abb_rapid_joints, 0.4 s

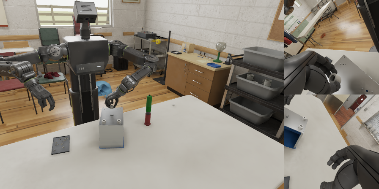R joints 21 82 -14 118 90 -63 -6, 453 -331 316, 0 0 -100, 82 57 0, 36, tips 12 15 104, 20 64 106, 5 64 105, -8 34 55, -18 33 50. L joints 78 34 -92 99 115 -65 -69, 412 26 207, -3 -3 -100, 56 83 -4, 15, tips 13 -26 104, 19 -53 105, 5 -54 104, -8 -36 47, -18 -35 43. Torso joints 783. Base. Camera 1346 -381 791, -75 50 -44, 53 84 5
T_ROB_R: MoveAbsJ [21.2,82.0,-14.2,117.6,90.1,-63.0,-5.8], vmax, fine, tool0;
T_ROB_R: g_MoveTo 36.0;
T_ROB_R: Set_thumb [12.2,15.2,104.3];
T_ROB_R: Set_index [20.3,63.6,105.6];
T_ROB_R: Set_middle [5.3,64.0,105.2];
T_ROB_R: Set_ring [-8.0,33.7,55.0];
T_ROB_R: Set_little [-18.2,33.3,49.7];
T_ROB_L: MoveAbsJ [77.7,33.7,-92.4,98.6,115.0,-64.6,-68.7], vmax, fine, tool0;
T_ROB_L: g_MoveTo 14.5;
T_ROB_L: Set_thumb [12.6,-26.2,103.8];
T_ROB_L: Set_index [19.4,-53.1,104.8];
T_ROB_L: Set_middle [4.8,-53.6,104.2];
T_ROB_L: Set_ring [-8.4,-36.0,47.1];
T_ROB_L: Set_little [-18.4,-35.3,42.9];
Set_torso [782.9];
Set_base [0.0,0.0,0.0];

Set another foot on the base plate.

T_ROB_R: MoveAbsJ [21.2,82.0,-14.2,117.6,90.2,-62.9,-5.8], vmax, fine, tool0;
T_ROB_R: g_MoveTo 36.2;
T_ROB_R: Set_thumb [12.2,15.3,104.3];
T_ROB_R: Set_index [20.2,63.5,105.6];
T_ROB_R: Set_middle [5.3,64.4,105.3];
T_ROB_R: Set_ring [-8.0,33.9,54.9];
T_ROB_R: Set_little [-18.1,33.3,49.7];
T_ROB_L: MoveAbsJ [76.6,32.3,-93.5,97.4,112.6,-64.7,-70.3], vmax, fine, tool0;
T_ROB_L: g_MoveTo 0.2;
T_ROB_L: Set_thumb [13.2,-38.2,100.0];
T_ROB_L: Set_index [18.1,-46.2,102.8];
T_ROB_L: Set_middle [4.5,-48.0,101.4];
T_ROB_L: Set_ring [-8.6,-35.3,47.5];
T_ROB_L: Set_little [-18.1,-35.3,42.8];
Set_base [0.0,-0.1,0.0];
